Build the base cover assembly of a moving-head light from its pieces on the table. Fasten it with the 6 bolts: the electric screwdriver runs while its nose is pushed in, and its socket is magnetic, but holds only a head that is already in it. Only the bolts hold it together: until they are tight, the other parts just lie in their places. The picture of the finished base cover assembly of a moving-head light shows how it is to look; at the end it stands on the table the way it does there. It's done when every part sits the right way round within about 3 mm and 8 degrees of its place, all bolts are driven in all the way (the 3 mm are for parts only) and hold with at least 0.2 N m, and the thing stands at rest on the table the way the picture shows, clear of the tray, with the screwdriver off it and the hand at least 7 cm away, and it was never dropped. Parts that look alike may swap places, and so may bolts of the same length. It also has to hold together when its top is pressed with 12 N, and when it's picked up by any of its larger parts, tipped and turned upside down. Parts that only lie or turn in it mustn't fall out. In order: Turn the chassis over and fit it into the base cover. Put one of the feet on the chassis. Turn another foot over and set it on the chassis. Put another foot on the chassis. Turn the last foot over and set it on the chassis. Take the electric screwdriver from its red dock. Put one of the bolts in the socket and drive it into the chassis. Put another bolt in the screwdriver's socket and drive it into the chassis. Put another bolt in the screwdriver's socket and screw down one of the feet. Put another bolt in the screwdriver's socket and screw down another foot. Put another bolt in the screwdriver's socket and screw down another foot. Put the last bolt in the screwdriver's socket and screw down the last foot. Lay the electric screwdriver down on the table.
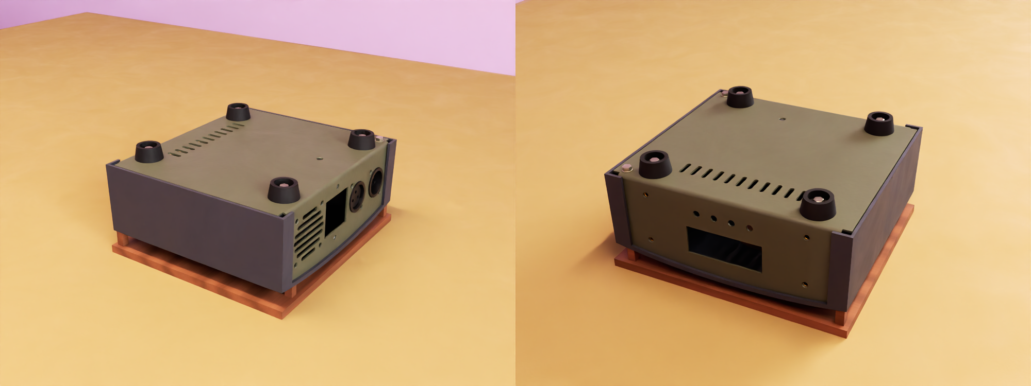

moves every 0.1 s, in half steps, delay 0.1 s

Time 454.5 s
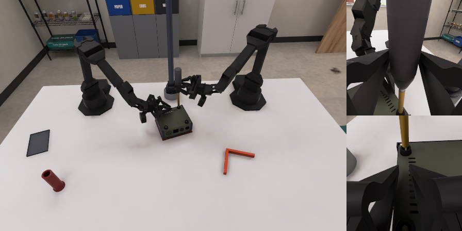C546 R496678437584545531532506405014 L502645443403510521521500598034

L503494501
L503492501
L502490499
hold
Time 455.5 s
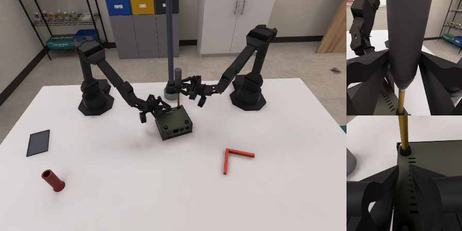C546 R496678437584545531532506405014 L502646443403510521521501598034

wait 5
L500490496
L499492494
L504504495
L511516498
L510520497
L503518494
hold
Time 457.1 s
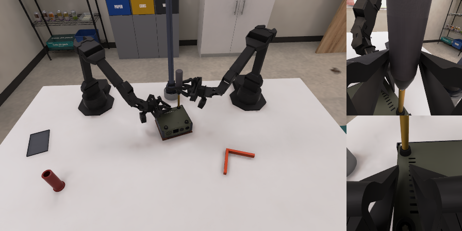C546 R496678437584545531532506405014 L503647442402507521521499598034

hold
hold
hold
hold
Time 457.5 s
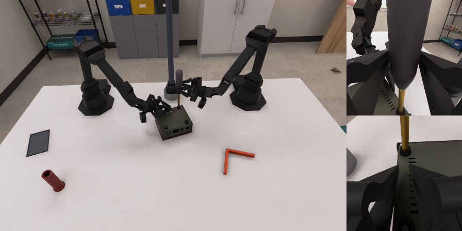C546 R496678437584545531532506405014 L503647442402507521521499598034

hold
hold
hold
hold
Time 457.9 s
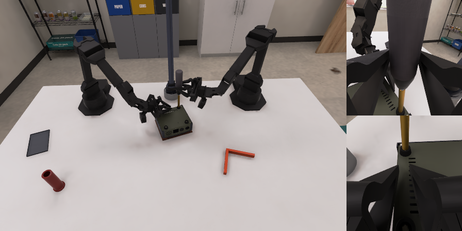C546 R496678437584545531532506405014 L503647442402507521521499598034

hold
hold
hold
hold
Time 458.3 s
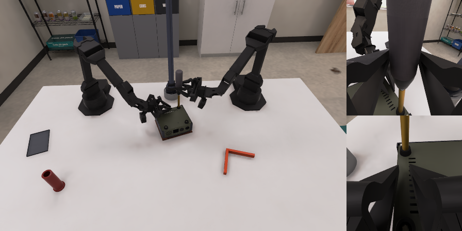C546 R496678437584545531532506405014 L503648442402507521521499598034

hold
hold
hold
hold
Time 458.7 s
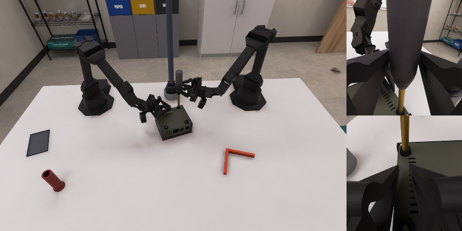C546 R496678437584545531532506405014 L503648442402507521521499598034

hold
hold
hold
R494462494
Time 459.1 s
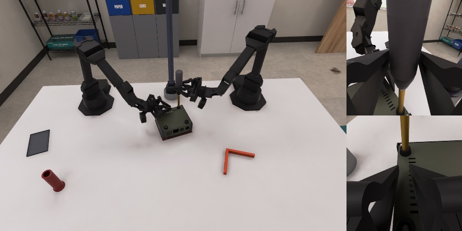C546 R496678437584545531532506405014 L503648442402507521521499598034

R478452490493498492500
R450438483483492491526
R423424475466482490500
R402420474448470491500
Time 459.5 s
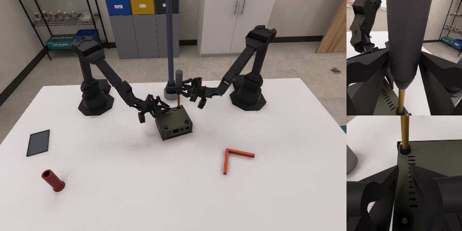C546 R493677436584545531533504406020 L503648442402507521521499598034

R386422472432460491500
R378428474422452493500
R376434475416450496500
R378436474414448499500
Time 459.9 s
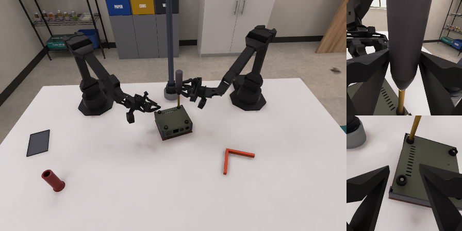C546 R478669432579552532550477416040 L503648442402507521521499598034

R378436469412448505500
R377440468413448509500
R376444466411448515500
R375450464414448520500
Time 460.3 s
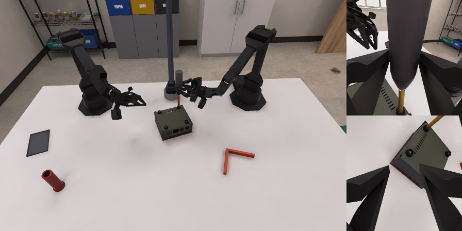C546 R459663428568568528570449450040 L503648442402507521521499598034

R374456463416448526500
R371464462420450533500
R367474462423450538500
R365480463428454544500
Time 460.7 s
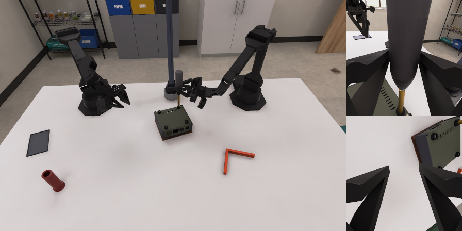C546 R440660423552585513585448496040 L503648442403508521521499598034

R362484462433456548500
R376488466442464548500
R399486471453472539500
R432486479467482526500
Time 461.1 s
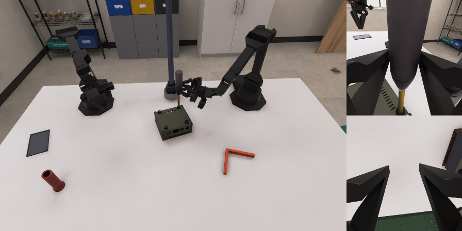C546 R420659417529595491591475532040 L503648442403508521521499598034

hold
hold
hold
R496488498
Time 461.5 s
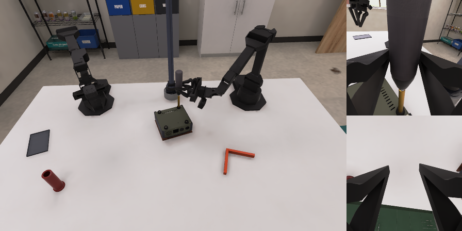C546 R412658414519597481591491541040 L503648442403508521521499598034

hold
R497488499495500499500
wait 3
L501496497497500502500
L501486497498498504500
L502468499495498507500
L500448500493498511500
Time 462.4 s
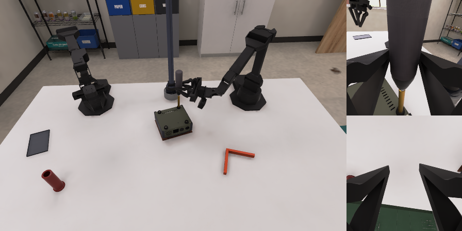C546 R412659414518597481591491541040 L503648442402507521521499598034

L501438502492500514500
L501434502
L501420502
L502404503
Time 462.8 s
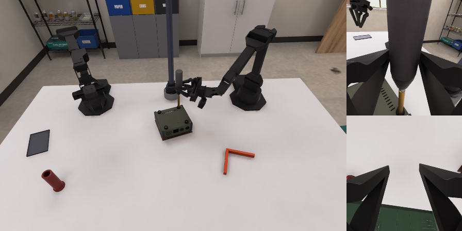C546 R412659414518597481591491541040 L503647442403507521521499598034

L502400503
L502410503
L502426503
hold
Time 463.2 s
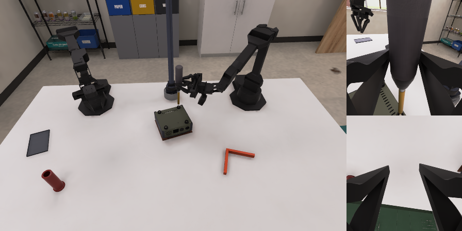C546 R412659414518597481591491541040 L503641442402506521521499598034

hold
hold
hold
hold
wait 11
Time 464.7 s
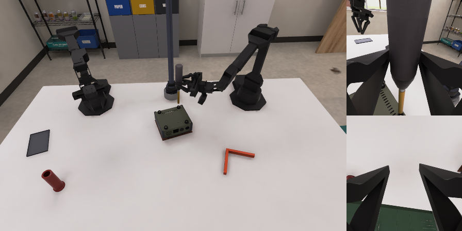C546 R412659414518597481591491541040 L503639442402506521521500598034

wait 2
L508450507494504506500
L517450513495512499500
L532456519495522487500
L549464525495532471500
L563480528493538456500
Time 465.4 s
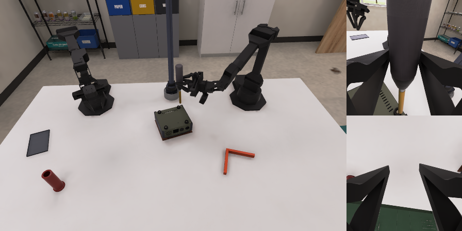C546 R412659414518597481591491541040 L504640443404511526526497597034

L573496529487538443500
L580512530483536436500
L584526529477532430500
L587542526472528428500
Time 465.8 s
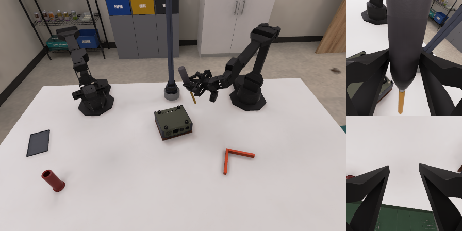C546 R412659414518597481591491541040 L514645448419540544542485590034

L588558523465522428500
L590574524459518429500
L594590522453512432500
L598604521449508437500
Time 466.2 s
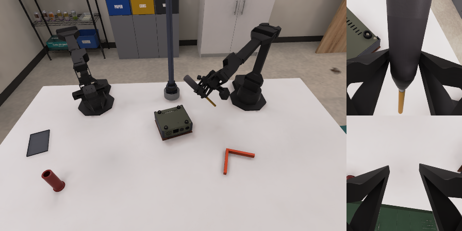C546 R412659414518597481591491541040 L527658451451574546545477586034

L595614516443504443500
L590612512441502451500
L582610510440502461500
L571604510448504470500
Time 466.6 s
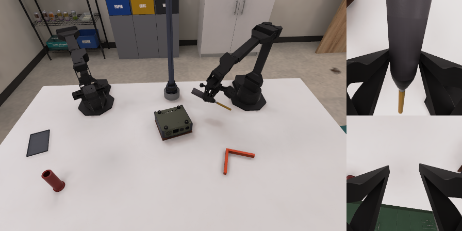C546 R412659414518597481591491541040 L543677454484595525539483590034

L559598510456506477500
L540580509470506485500
L524564505483504491500
L511550503
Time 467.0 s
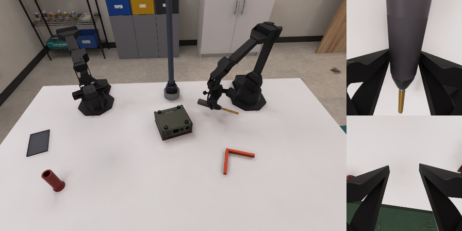C546 R412659414518597481591491541040 L553694456500600502539499592034

L505540501
L503530501
L503522501
L503514501
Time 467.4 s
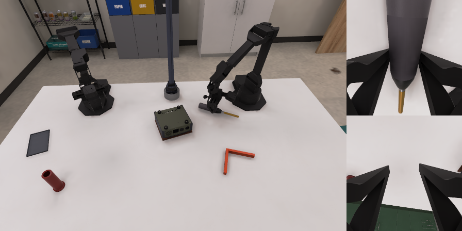C546 R412659414518597481591491541040 L554701456502600499540500592034

hold
hold
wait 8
L501506502500500500514
L501506502500500500507
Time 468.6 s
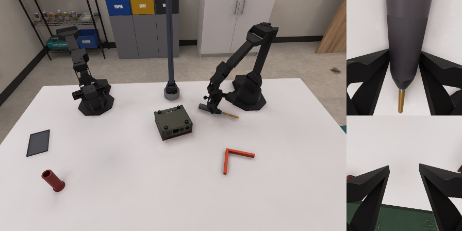C546 R412659414518597481591491541040 L554702456502600498540501592034

hold
hold
L496496498498500501512
L488484495498500504500
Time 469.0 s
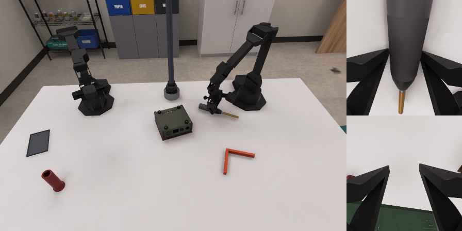C546 R412659414518597481591491541040 L555702456502600498540501592041

L483472491497500506500
L483460487
L483440491498502508500
L485418495498504508500
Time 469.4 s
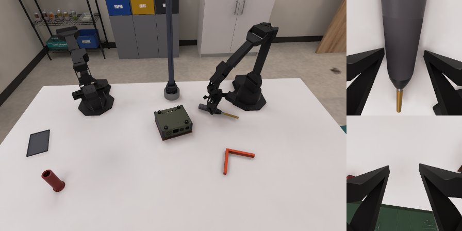C546 R412659414518597481591491541040 L555701457503600499540500592053

L487396498
L488378500
L490380499
L493398500
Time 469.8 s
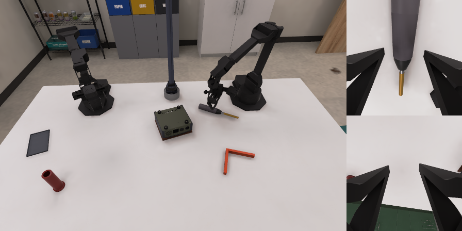C546 R412659414518597481591491541040 L554690456502600499541500591053

L493426500
L493450500
L492468498
hold
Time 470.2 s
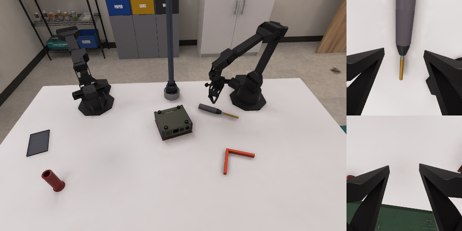C546 R412659414518597481591491541040 L554679457502600499541500591053

hold
hold
hold
hold
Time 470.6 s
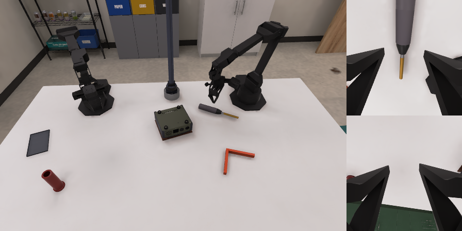C546 R412659414518597481591491541040 L554679457502600499541500591053

hold
hold
hold
hold
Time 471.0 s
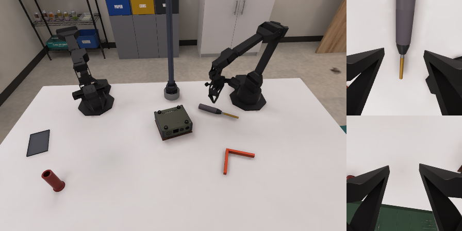C546 R412659414518597481591491541040 L554679457502600499541500591053

hold
L492480498
hold
hold
hold
hold
hold
hold
hold
hold
hold
hold
hold
hold
hold
hold
hold
hold
hold
hold
hold
hold
hold
hold
hold
hold
hold
hold
hold
hold
hold
hold
hold
hold
hold
hold
hold
hold
hold
hold
hold
hold
hold
hold
hold
hold
hold
hold
hold
hold
hold
hold
hold
L495484499499502505500
hold
hold
hold
hold
hold
hold
hold
hold
hold
hold
hold
hold
hold
hold
hold
hold
hold
hold
hold
hold
hold
R501488497
done
